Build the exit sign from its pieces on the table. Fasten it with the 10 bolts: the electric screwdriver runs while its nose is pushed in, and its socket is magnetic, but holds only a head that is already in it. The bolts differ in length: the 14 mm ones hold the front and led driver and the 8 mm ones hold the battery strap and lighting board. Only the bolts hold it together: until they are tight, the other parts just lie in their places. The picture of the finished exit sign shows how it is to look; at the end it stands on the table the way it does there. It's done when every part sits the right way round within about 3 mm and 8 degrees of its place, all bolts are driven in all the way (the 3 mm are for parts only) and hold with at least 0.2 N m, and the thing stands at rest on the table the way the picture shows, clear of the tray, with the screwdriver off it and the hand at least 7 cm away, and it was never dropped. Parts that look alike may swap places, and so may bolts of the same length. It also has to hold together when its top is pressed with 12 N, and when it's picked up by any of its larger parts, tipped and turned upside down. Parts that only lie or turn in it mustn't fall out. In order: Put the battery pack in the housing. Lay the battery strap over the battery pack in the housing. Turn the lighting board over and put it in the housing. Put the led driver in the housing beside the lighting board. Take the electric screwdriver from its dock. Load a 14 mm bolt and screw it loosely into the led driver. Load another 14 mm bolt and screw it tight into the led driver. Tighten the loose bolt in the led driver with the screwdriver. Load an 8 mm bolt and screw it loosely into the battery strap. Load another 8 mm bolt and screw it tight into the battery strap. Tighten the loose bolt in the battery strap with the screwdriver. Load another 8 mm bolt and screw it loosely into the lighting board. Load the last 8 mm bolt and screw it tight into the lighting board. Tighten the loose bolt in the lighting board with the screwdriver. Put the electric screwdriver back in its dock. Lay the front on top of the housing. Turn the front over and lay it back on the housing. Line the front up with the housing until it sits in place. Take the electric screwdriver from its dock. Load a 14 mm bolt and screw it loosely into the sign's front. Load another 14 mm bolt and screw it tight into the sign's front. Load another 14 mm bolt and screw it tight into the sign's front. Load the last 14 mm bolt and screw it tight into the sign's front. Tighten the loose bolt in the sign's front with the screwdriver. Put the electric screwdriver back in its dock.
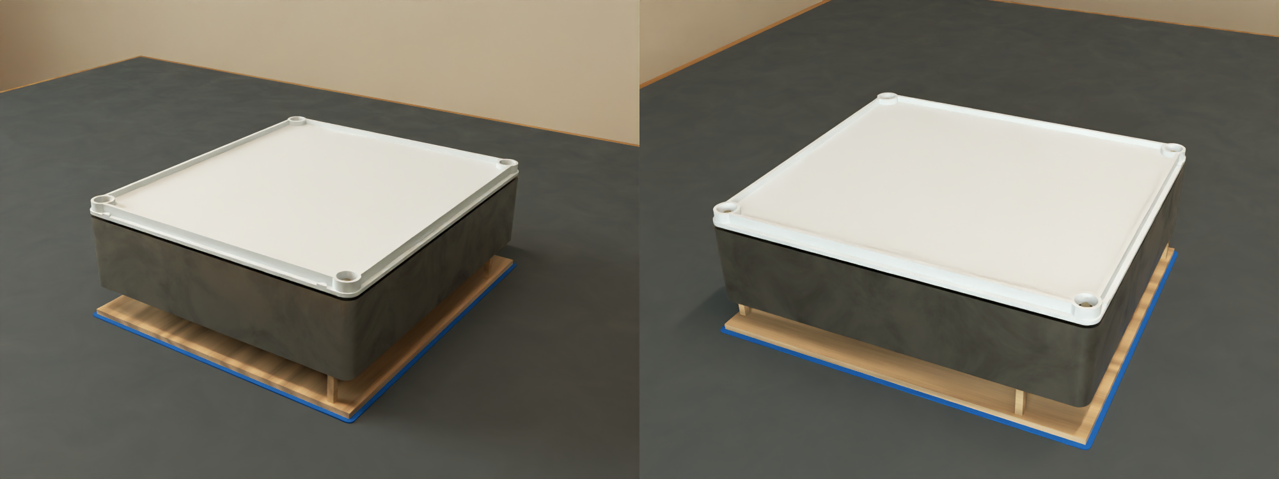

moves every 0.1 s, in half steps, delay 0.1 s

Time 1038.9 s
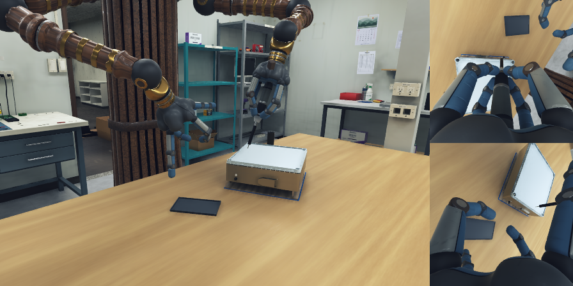C514 R486557481542578546580492440040t500470663i646500658m500530663r354500658e360462460 L543536496473595485416469456023t500520677i520500677m501478678r477501678e592434603

R481494487473498525500 L589512455508540471500
R480494485473500525500 L584516457508540471500
R480494485473500525500e559438465 L576520460508538473500
R479492487475500525500 L563526468505532476500
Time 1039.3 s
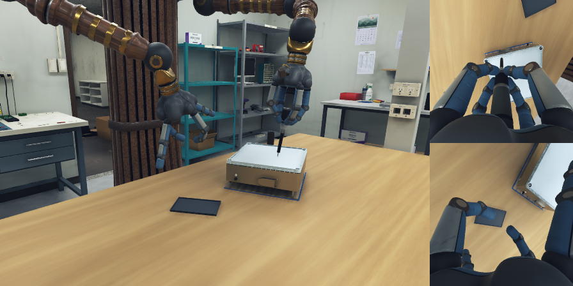C514 R481556477526592528582494442040t500470663i646500658m500530663r354500658e369445450 L562540486489599497402489483023t500520677i520500677m501478678r477501678e586431587

R481492487474500527500 L551534478502522482500
R483492488475500525500 L533534492502512488500
R483494490475500525500 L514524502
R487496492479500519500e562478486 L501512504498502498500
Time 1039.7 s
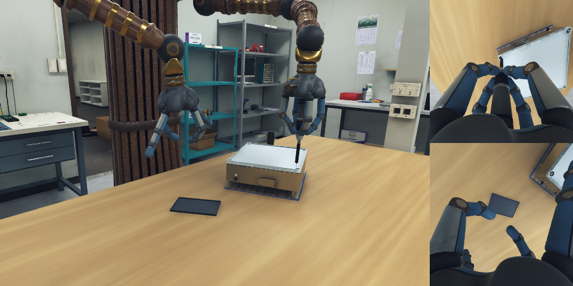C514 R477555472509599509582498443040t500470663i646500658m500530663r354500658e381434444 L572547482499600501400499498023t500520677i520500677m501478678r477501678e580434578

R491498495486500512500
R494498499493500507500
Lr536498474
hold
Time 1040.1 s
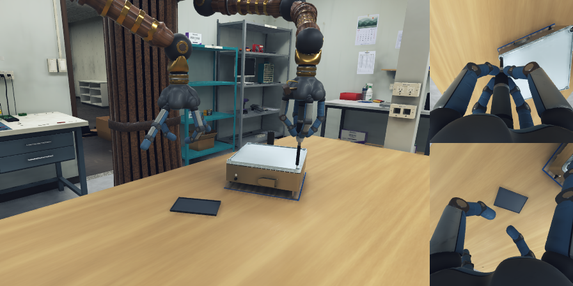C514 R475555471500600500582500443040t500470663i646500658m500530663r354500658e389431443 L572548482500600501400500499023t500520677i520500677m501478678r477501678e580435578

hold
hold
hold
hold
R500498502
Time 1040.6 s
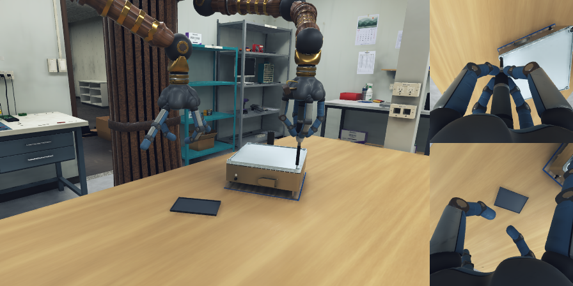C514 R475555471500600500582500443040t500470663i646500658m500530663r354500658e390431443 L572548482500600501400500499023t500520677i520500677m501478678r477501678e580435578

hold
hold
hold
hold
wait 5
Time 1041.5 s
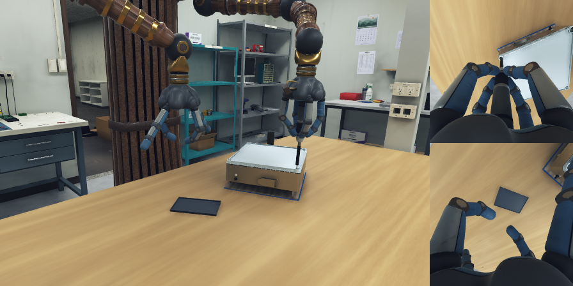C514 R475555470500600500582500443040t500470663i646500658m500530663r354500658e389431443 L572548482500600501400500499023t500520677i520500677m501478678r477501678e580435578

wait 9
L499498504
L501500506498500498500
L503500506
L505502507
L503504506498500498500
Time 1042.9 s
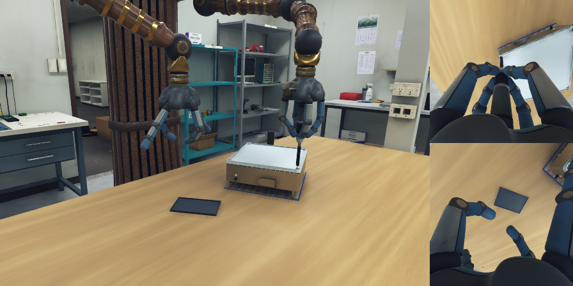C514 R475555470500600500582500443040t500470663i646500658m500530663r354500658e389431443 L573549482501600500400501498023t500520677i520500677m501478678r477501678e580435578

L501504506
L501502504i470499478
L499506504
L499510504
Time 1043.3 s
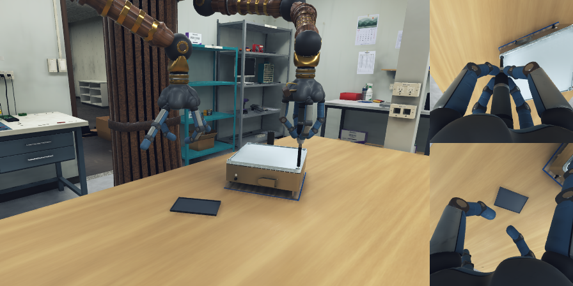C514 R475555470500600500582500443040t500470663i646500658m500530663r354500658e389431443 L573550483502600499400502498023t500520677i520500677m501478678r477501678e580436579

L499512504
L500512502
hold
L501510504
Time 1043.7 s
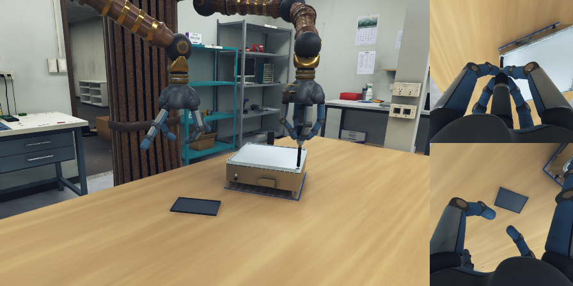C514 R475555471500600500582500443040t500470663i646500658m500530663r354500658e390431443 L573551483501600499400501498023t500520677i519501677m501478678r477501678e580436578

hold
Lr536497474
hold
hold
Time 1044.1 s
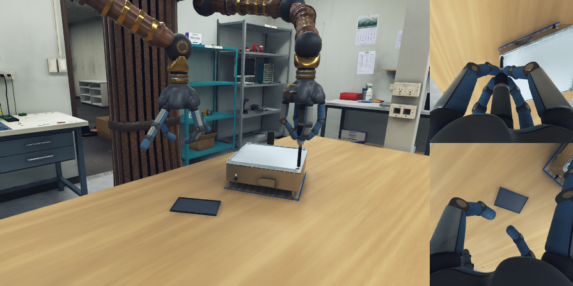C514 R475555471500600500582500443040t500470663i646500658m500530663r354500658e390431443 L573551483501600499400501498023t500520677i519501677m501478678r477501678e580437578

hold
hold
hold
hold
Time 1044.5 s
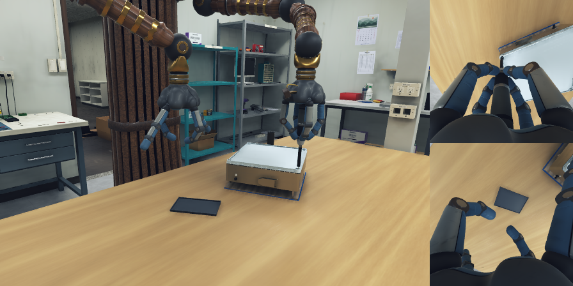C514 R475555471500600500582500443040t500470663i646500658m500530663r354500658e390431443 L573551483501600500400501498023t500520677i519501677m501478678r477501678e580437578

hold
Li470498479
hold
Lm496534476
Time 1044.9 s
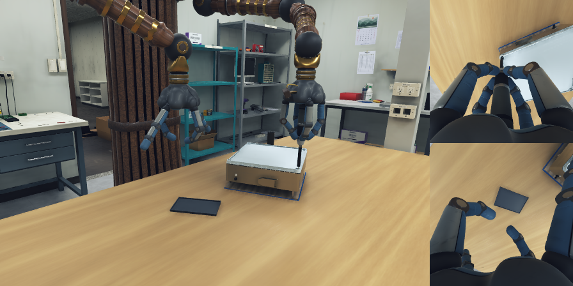C514 R475555471500600500582500443040t500470663i646500658m500530663r354500658e390431443 L573551483501600500400501498023t500520677i519501677m501478678r477501678e580437578

hold
hold
L497508504
L497506506
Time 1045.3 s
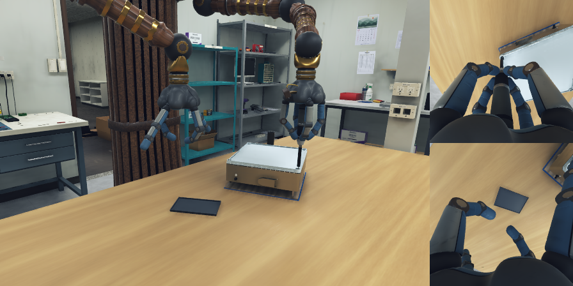C514 R475555471500600500582500443040t500470663i646500658m500530663r354500658e390431443 L573551483501600499400501498023t500520677i519500677m501478678r477501678e580437578

L497500504
L499496504
L499492504
L499490506500500500500
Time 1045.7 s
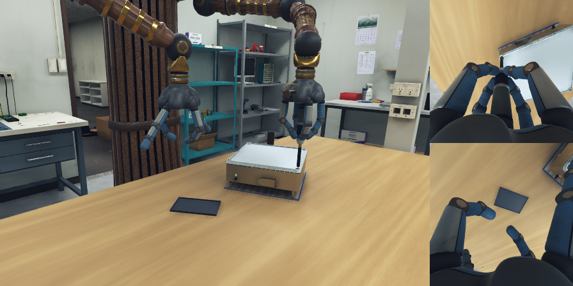C514 R475555470500600500582500443040t500470663i646500658m500530663r354500658e390431443 L573550483501600500400501498023t500520677i519500677m501478678r477501678e580436578

L499490506
L499490504
hold
hold
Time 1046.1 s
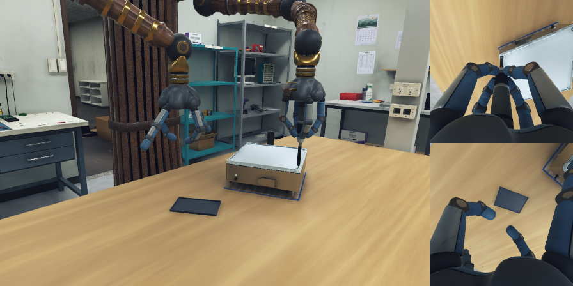C514 R475555470500600500582500443040t500470663i646500658m500530663r354500658e389431443 L573549483501600500400501498023t500520677i520500677m501478678r477501678e580435579

hold
L500496502
hold
hold
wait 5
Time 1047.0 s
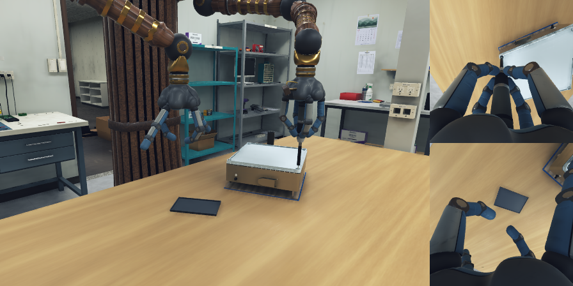C514 R475555470500600500582500443040t500470663i646500658m500530663r354500658e389431443 L573549483501600500400501498023t500520677i519500677m501478678r477501678e580435579

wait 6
Lr537497473
hold
hold
hold
hold
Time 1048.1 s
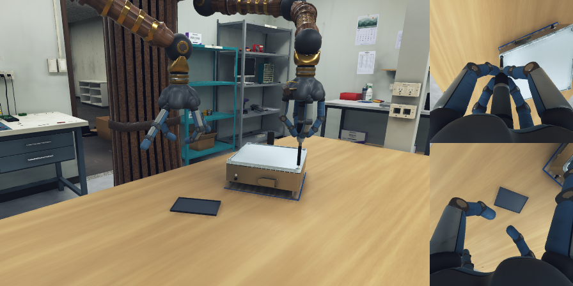C514 R475555470500600500582500443040t500470663i646500658m500530663r354500658e389431443 L573549483501600500400501498023t500520677i520500677m501478678r477501678e580435579

hold
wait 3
L498496502
L498498502
L496502501
